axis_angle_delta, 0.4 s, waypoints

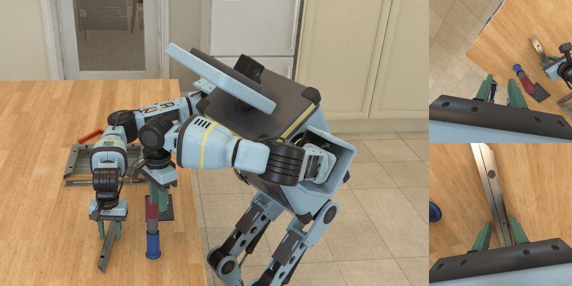R 577 -114 23, 0 0 -100, 79 -62 0, 40. L 540 122 271, 0 1 -100, 0 -100 -1, 34. Base. Camera 1094 1048 1043, -54 -69 -48, -80 60 4

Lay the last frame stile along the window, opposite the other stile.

right position: 0.0 0.0 0.0; gripper: 0.0
left position: 0.0 0.0 0.0; rotation: 0.84 -0.53 0.12 0.1
base: 0.0 0.0 0.0
